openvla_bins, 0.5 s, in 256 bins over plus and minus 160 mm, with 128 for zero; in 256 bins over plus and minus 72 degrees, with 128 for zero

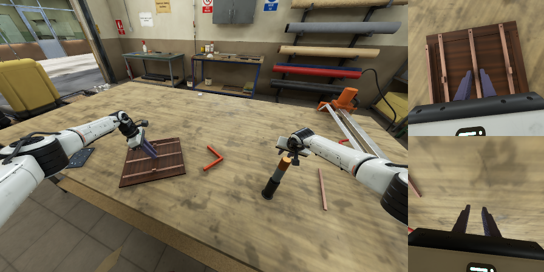R 439 98 744, 26 36 90, -88 -30 37, 34. L -276 102 751, 35 68 65, 25 60 -76, 25. Base. Camera 1341, 0 -78 -62

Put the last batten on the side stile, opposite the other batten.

128 128 128 128 128 128 67 128 88 96 127 128 128 67 128 128 128
